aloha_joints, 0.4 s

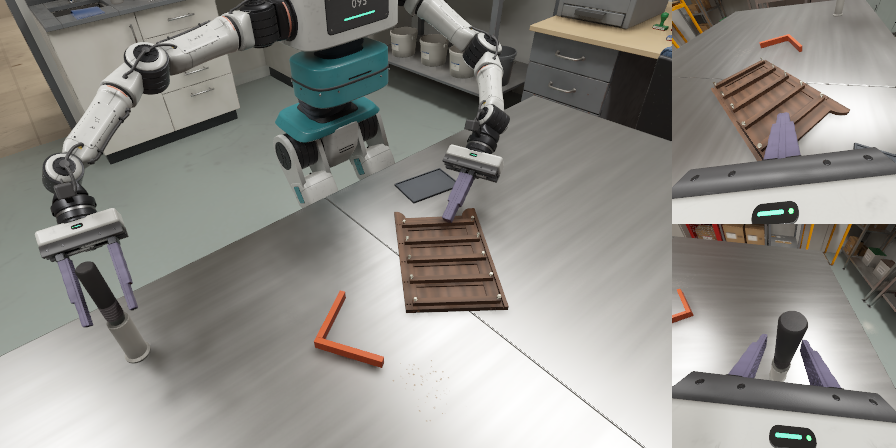R joints 91 82 -121 35 -16 42 -68, 476 -815 144, 75 -13 -64, -17 -98 0, 62. L joints 59 15 -77 63 -81 34 -49, 589 -104 37, 25 -78 -57, -95 -30 0, 0. Torso joints 334. Base. Camera 1119 -747 703, -65 41 -64, 58 81 -8
[1.024, 0.257, -1.340, 1.099, -1.405, 0.594, -0.849, 0.00, 1.586, 1.425, -2.119, 0.614, -0.284, 0.730, -1.190, 0.49, 0.334, 0.000, 0.000, 0.000]

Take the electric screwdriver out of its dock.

[1.022, 0.249, -1.349, 1.079, -1.409, 0.605, -0.849, 0.00, 1.587, 1.428, -2.118, 0.614, -0.286, 0.733, -1.191, 0.17, 0.334, 0.000, 0.000, 0.000]
